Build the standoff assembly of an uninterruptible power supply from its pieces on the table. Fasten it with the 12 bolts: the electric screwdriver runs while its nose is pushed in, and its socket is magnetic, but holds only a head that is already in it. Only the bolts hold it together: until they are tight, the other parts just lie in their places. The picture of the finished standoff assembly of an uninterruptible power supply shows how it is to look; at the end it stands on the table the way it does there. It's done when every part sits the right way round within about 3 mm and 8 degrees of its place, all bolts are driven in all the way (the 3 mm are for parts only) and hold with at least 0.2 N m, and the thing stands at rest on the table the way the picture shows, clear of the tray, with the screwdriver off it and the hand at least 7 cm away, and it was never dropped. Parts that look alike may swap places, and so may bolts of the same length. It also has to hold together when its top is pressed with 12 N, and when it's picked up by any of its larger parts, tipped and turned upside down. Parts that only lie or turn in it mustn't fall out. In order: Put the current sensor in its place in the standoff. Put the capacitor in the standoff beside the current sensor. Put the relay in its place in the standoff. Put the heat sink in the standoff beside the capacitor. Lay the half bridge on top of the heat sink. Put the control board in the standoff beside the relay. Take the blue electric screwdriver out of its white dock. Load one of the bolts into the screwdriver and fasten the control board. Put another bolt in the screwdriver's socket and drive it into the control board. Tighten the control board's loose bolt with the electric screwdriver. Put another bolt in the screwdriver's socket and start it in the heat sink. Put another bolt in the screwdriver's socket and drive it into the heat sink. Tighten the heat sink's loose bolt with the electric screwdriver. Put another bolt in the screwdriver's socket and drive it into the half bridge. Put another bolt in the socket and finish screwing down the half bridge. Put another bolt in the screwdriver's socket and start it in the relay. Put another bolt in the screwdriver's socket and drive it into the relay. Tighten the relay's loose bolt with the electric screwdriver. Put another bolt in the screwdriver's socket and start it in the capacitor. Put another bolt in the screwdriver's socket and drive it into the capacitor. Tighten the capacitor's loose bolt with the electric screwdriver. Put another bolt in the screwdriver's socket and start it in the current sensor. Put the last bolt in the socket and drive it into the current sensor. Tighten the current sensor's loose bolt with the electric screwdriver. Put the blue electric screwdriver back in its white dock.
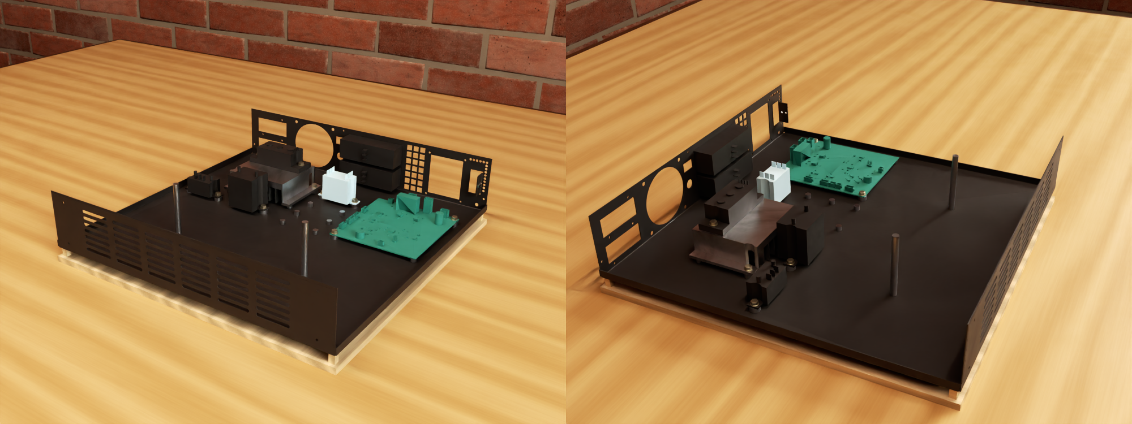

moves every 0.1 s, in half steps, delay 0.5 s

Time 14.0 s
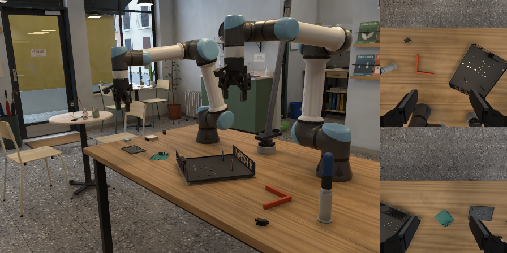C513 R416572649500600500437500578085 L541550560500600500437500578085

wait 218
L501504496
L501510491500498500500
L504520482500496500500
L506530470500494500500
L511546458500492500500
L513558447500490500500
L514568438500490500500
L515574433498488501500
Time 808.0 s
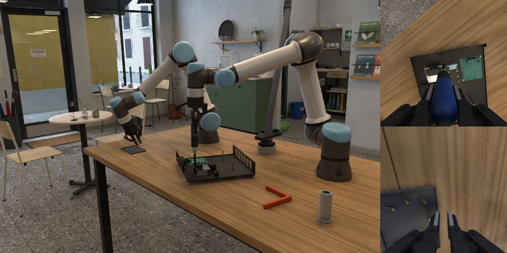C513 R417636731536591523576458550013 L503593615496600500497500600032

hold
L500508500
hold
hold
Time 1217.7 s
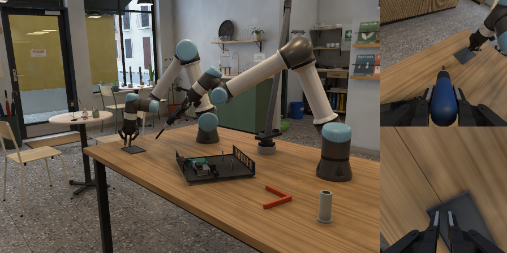C513 R401637729486599502598514516013 L481582671432572512502486599032

hold
hold
R500498500
hold
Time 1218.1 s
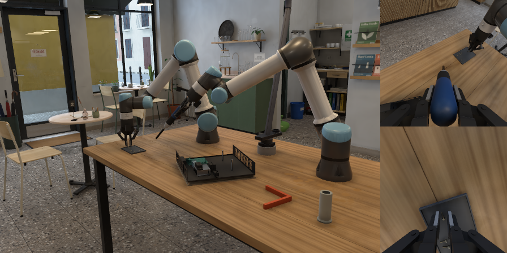C513 R403638730500600500596500529013 L481582671432572512502486599032

hold
hold
hold
hold
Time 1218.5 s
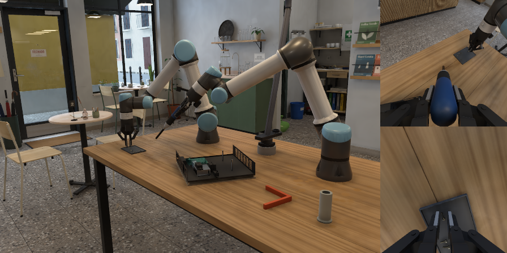C513 R402638730499600500596501529013 L481582671432572512502486599032

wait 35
R500500500500498500496
R498502501500486500500
R496502499500476500500
R496502499500472500500
R498502501500470500500
R498502501500470500500
R497502499500474500500
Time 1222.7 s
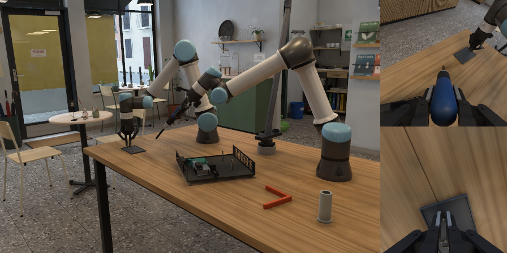C513 R402637730499600500595501531008 L481582671432572512502486599032

R497504499500484500500
R498506501
R500508500
R500508500
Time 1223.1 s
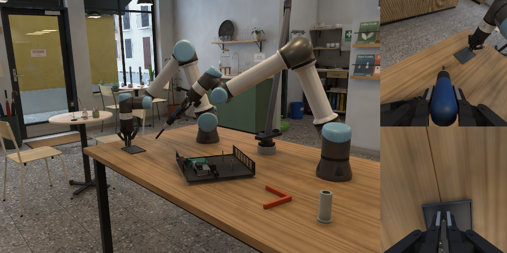C513 R402638730499600500586501551008 L481582671432572512502486599032

R500508500
R501506502
hold
R500502500500500500492
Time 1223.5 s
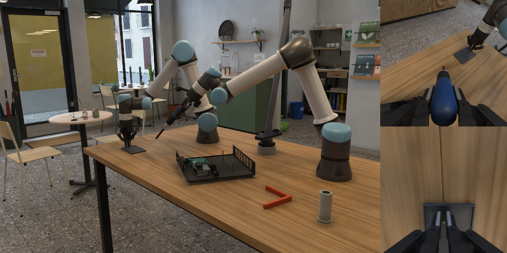C513 R401639730499600500580501560008 L481582671432572512502486599032

hold
hold
hold
hold
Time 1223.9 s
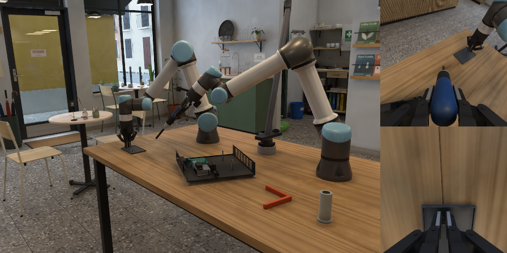C513 R401640730499600500580501559008 L481582671432572512502486599032

hold
hold
R500498500
R501492497
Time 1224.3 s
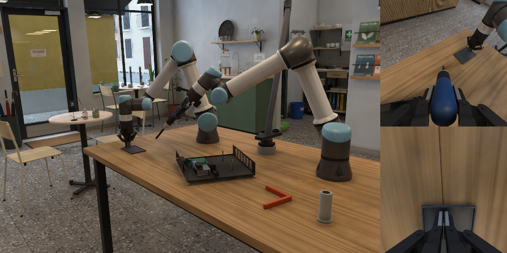C513 R401640730499600500580501559001 L481582671432572512502486599032

R504484494499498498500
R509476488500496494500
R518472479499492490500
R530470464497486486500
R543472449493478481500
R554474437491474475500
R558476429490472472500
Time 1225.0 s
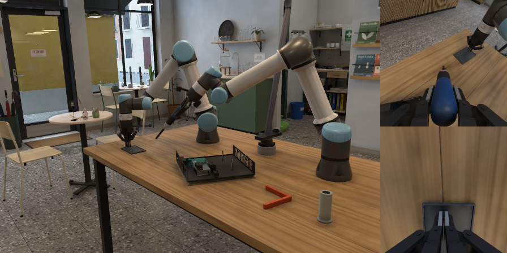C513 R402639729500600499580500560001 L481582671432572512502486599032

R562474423487470469500
R563476425483470470500
R565478424483470470500
R565478424481472471500
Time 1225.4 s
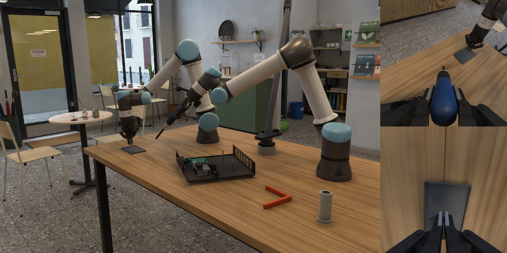C513 R408632721510599498573494568001 L481582671432572512502486599032

R564476422479472471500
R560476424477474472500
R558480429478476474500
R549484440481480477500
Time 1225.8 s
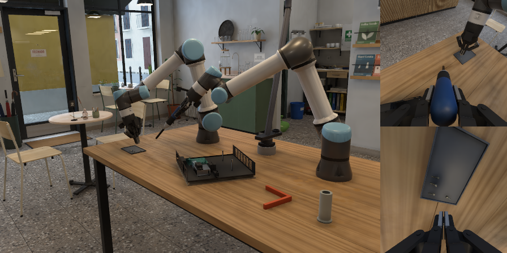C513 R422627705531595494554488584001 L481582671432572512502486599032

R537486453485486480500
R523492469489492487500
R515496482493494492500
R507498491
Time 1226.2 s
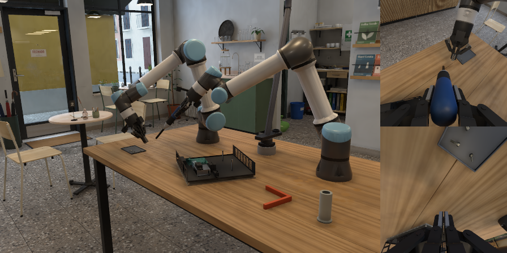C513 R436622689551586490532492594001 L481582671432572512502486599032

R501498497497500499500
hold
hold
hold
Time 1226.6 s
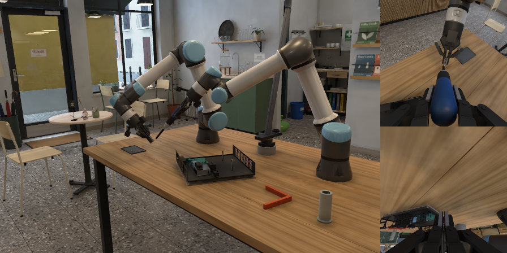C513 R444619678563577488520499598001 L481582671432572512502486599032

hold
hold
hold
hold
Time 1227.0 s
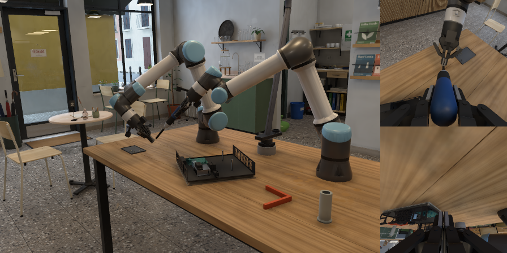C513 R445618677564575487519501598001 L481582671432572512502486599032

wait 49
L496502499
L493504498
L494506500
L494504502
L496502499
L499500496
L501500497
L503500501
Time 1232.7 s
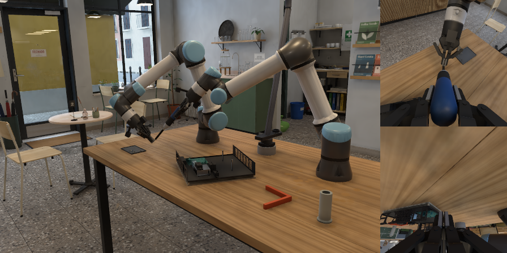C513 R445618677564575487519500598001 L480583671432572512502486599032

L501500504
L499498503
L498498501
L497498499
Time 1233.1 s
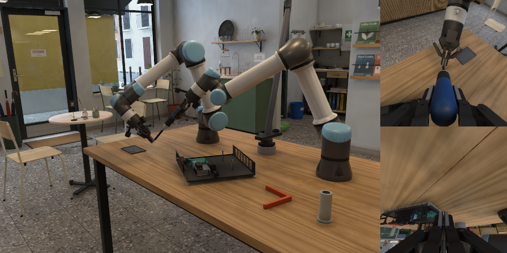C513 R445618677564575487519501598001 L479584671432572513503485599032

hold
L499500498
hold
L498502501
